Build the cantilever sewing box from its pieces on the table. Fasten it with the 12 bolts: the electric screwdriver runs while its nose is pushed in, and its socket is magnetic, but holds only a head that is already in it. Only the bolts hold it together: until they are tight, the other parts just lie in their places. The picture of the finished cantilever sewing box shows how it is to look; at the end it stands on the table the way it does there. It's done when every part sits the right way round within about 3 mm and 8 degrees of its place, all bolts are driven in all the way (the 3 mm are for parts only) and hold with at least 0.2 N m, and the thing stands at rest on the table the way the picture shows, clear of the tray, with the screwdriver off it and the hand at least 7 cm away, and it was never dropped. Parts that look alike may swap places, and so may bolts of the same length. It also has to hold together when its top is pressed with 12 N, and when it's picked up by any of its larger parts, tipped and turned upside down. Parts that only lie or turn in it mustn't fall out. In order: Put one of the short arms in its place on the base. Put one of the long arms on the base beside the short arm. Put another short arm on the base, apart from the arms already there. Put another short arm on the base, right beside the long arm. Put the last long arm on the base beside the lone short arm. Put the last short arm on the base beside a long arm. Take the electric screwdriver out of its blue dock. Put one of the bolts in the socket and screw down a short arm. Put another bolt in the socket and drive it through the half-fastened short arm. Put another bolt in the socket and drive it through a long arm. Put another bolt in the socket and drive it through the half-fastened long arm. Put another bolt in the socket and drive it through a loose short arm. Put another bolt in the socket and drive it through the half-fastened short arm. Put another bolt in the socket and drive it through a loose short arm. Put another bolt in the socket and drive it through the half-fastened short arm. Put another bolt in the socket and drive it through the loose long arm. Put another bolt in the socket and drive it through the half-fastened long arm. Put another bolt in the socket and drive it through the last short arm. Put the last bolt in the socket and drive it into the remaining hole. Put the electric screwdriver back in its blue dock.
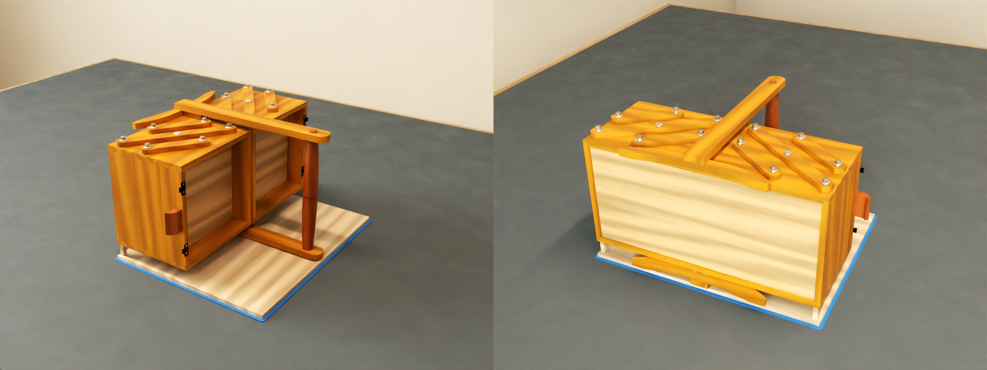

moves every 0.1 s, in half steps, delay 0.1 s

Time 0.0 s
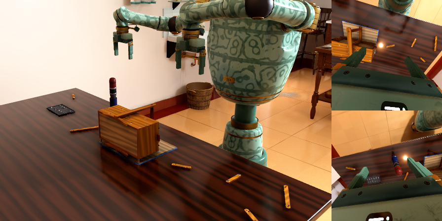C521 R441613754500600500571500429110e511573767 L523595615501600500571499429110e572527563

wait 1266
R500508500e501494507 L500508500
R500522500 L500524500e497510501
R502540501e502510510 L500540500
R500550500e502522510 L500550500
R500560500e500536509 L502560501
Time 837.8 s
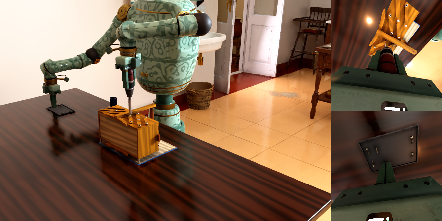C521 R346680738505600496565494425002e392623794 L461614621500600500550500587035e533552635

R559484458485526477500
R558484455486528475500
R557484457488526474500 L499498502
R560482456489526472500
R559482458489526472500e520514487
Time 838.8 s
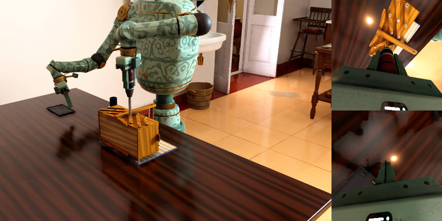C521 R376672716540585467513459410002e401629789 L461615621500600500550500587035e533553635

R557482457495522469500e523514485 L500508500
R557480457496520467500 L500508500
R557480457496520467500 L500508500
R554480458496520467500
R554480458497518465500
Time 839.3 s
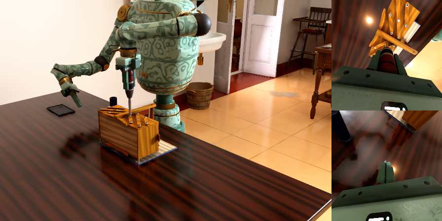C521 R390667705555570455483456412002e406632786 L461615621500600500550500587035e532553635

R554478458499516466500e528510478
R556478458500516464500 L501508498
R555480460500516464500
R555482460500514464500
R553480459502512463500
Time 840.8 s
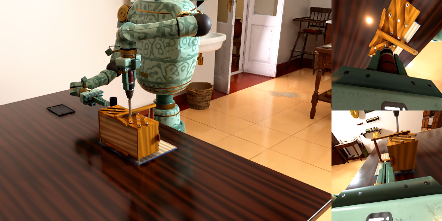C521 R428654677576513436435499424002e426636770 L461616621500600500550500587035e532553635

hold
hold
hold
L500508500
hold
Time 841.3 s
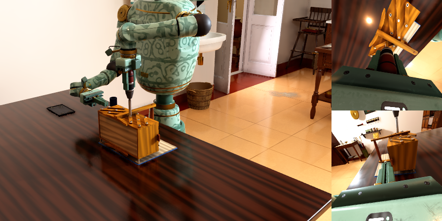C521 R428654677576513436435499424002e426636771 L461616621500600500550500587035e532553635

hold
hold
L500508500
hold
hold
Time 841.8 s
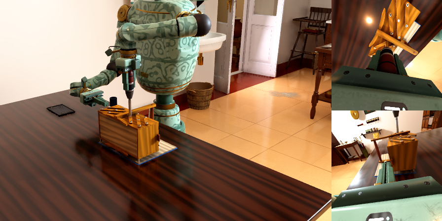C521 R428654677576513436435499424002e426636771 L461616621500600500550500587035e532553635

hold
hold
L500508500
hold
hold
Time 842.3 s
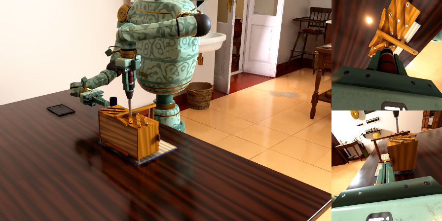C521 R428654677576513436435499424002e426636771 L461616621500600500550500587035e532553635

L501508498
hold
hold
L500508500
hold
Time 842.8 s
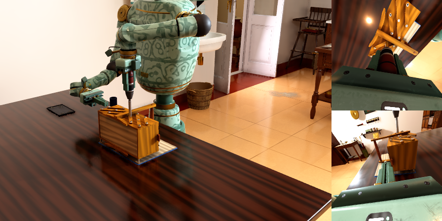C521 R428654677576513436435499424002e426636771 L461617620500600500550499587035e532554634

hold
hold
hold
hold
L500504500
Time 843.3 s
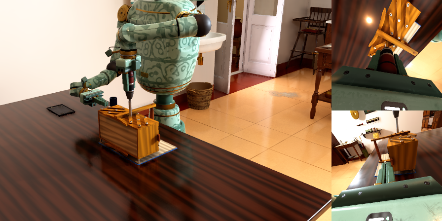C521 R428654677576513436435499424002e426636771 L461617621500600500550500587035e532554634

L500502500
L502498501
L502498501
L500502500
L500506500
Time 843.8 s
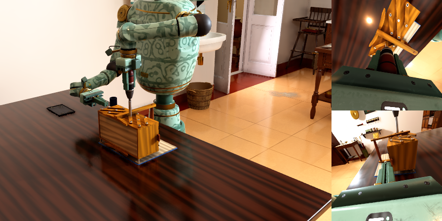C521 R428654677576513436435499424002e426636771 L461616621500600500550500587035e533553635

L500510500
L500512500
hold
hold
hold
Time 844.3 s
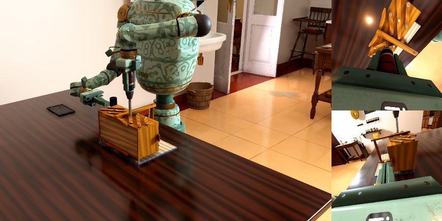C521 R428654677576513436435499424002e426636771 L461617621500600500549500587035e532554634

hold
hold
hold
hold
hold
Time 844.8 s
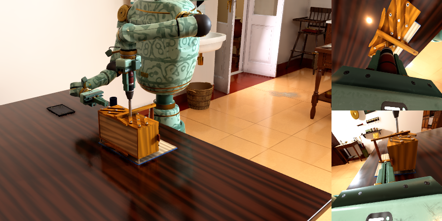C521 R428654677576513436435499424002e426636771 L461617621500600500550500587035e532554634

hold
hold
hold
hold
hold
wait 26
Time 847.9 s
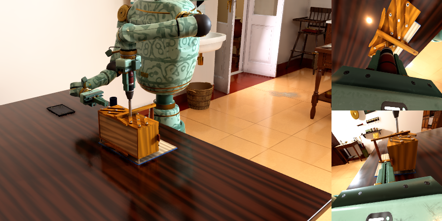C521 R428654677576513436435499424002e426636771 L461617621500600500550500587035e532554634

hold
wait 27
L501504498
L500502500
L500498500
L500490500
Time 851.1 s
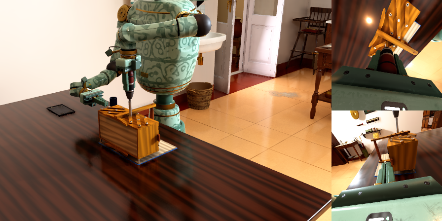C521 R428654677576513436435499424002e426636771 L461616621500600500550500587035e532554635

L499482502
L497470505
L492460516
L483458530
L474458543
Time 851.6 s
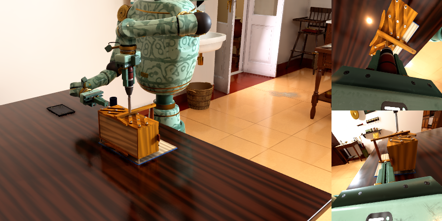C521 R428654677576513436435499424002e426636771 L460611622500600500550500587035e532551635

L465458558
L458466573
L451474581
L450484584
L451490587
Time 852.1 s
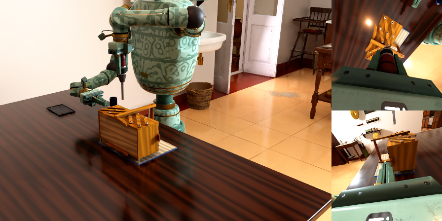C521 R428654677576513436435499424002e426636771 L451603637500600500550500587035e524546636

L450496589e440490513
Re504500497 L451502587
L450510583
L451520581
L457530575
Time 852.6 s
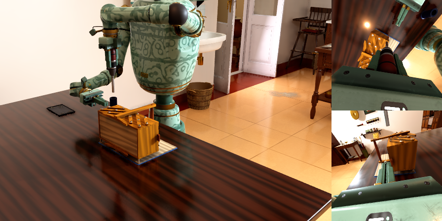C521 R428654677576513436435499424002e427636770 L438603659500600500550500587035e508544640

L463532562
L473530547
R502498501 L482522531
L490512520
hold
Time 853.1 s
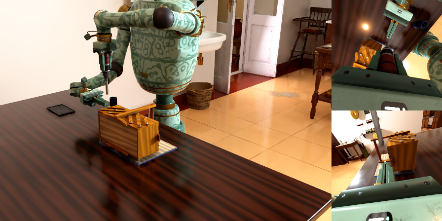C521 R428654677576513436435499424002e427636770 L429611674500600500550500587035e495549644

hold
L502498501
hold
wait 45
R502498501
R502494501
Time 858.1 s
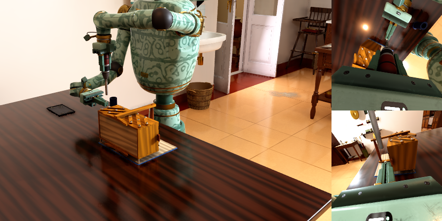C521 R428654677576513436435499424002e427636770 L428611675500600500550500587035e494549644

R502490501
R503486499
R505482498
R505478498
R505480498
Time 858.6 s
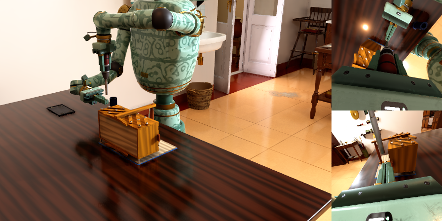C521 R429650676576513436435499424002e427636771 L428611675500600500550500587035e494549644

R503482499
R503486499
R503488499
R502490501
R502492501
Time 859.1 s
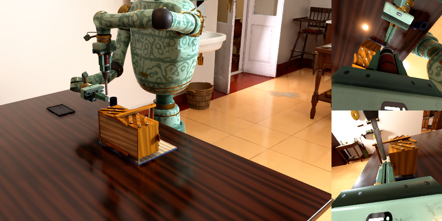C521 R429647676576513436435499424002e427636771 L428611675500600500550500587035e494549644

R501492503
R502492501
R500492500
R500492500
R501492503
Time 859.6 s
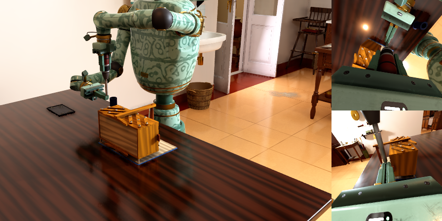C521 R429646676576513436435499424002e427636771 L428611675500600500550500587035e494549644

R501490503
R502490501
R500488500
R500488500
R500488500
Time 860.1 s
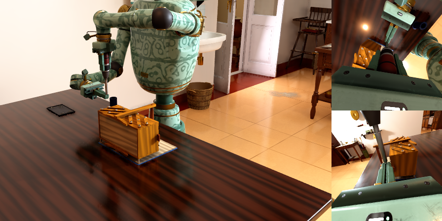C521 R429644676575514436435499424001e426636772 L428611675500600500550500587035e494549644

hold
R502490501 L502504501
R502492501
R502496501499500497500
R502498501
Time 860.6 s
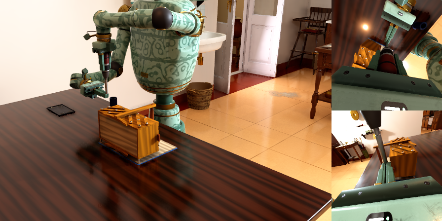C521 R429643676575514436435499424001e426636772 L428610675500600500550500587035e494549644

R502500501
R500502500
R500502500
R502502501
hold
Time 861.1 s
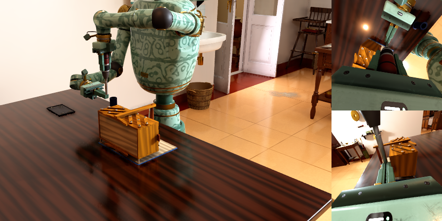C521 R429644676576513436435499424002e426636772 L428611675500600500550500587035e494549644

R502500501
hold
hold
L501498503502500501500
hold
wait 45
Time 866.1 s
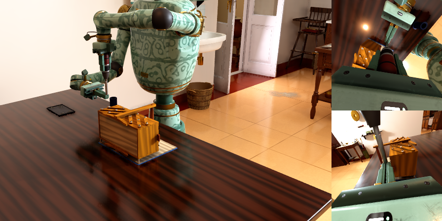C521 R429645676576513436435499424002e426636772 L429611675500600500550500587035e494549644

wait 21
R500500500500500500515
hold
L500498500
hold
R501500503 L500496500
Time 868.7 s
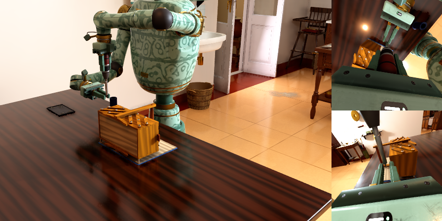C521 R429645676576513436435499424017e426636771 L429611675500600501550500587035e494549644

R498500504 L502492501
R494502508 L502486501
R488506512499500502500 L501480498
R480510519499500506500 L503478490
R470514530498498513500e484500514 L508476475
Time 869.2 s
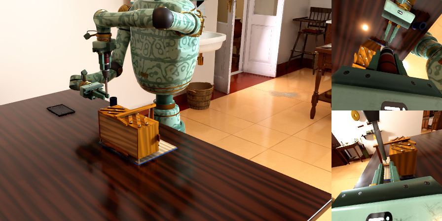C521 R428645677576513436435499424017e426636772 L429609675500600501550500587035e494548644

R461518539497494523500 L511480454
R451524550498492535500 L515486434
R443528557499490544500 L517490419
R436530562498488550500e461496539 L521492408
R430530566496486554503 L523494402
